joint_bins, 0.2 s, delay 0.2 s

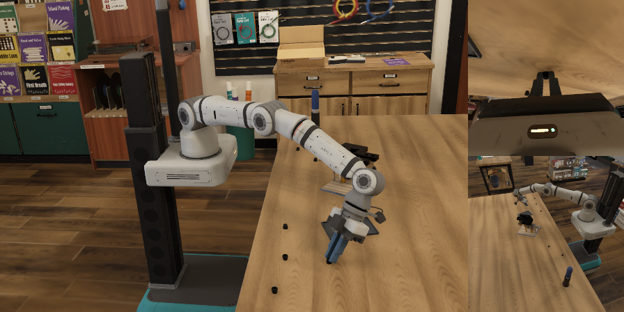R joints 39 77 36 -29 79 117, 549 -537 19, -42 -26 -87, 53 -85 0, 11. Torso joints 455. Base. Camera 529 -1617 758, -19 91 -38, 98 18 -7

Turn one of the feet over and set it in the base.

132 119 140 142 118 122 0 128 128 128 128
